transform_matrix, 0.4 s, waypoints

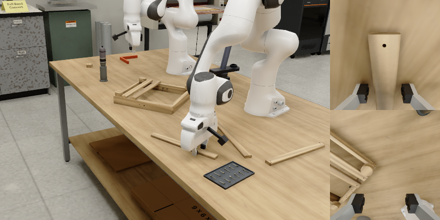R 427 -255 205, 1 0 -100, -24 -97 0, 58. L 554 552 15, -1 0 -100, 93 38 -1, 46. Camera 1286 1488 658, -49 -79 -38, -86 52 3
right matrix: 0.972 -0.236 0.006 0.427 -0.236 -0.972 0.000 -0.255 0.006 -0.001 -1.000 0.205; gripper: 0.058
left matrix: -0.378 0.926 -0.006 0.554 0.926 0.378 -0.002 0.552 0.000 -0.006 -1.000 0.015; gripper: 0.046

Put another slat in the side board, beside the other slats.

right matrix: 0.751 -0.660 -0.003 0.446 -0.660 -0.751 -0.005 -0.355 0.001 0.006 -1.000 0.220
left matrix: -0.379 0.925 -0.005 0.554 0.926 0.379 -0.001 0.552 0.001 -0.005 -1.000 0.015; gripper: 0.000
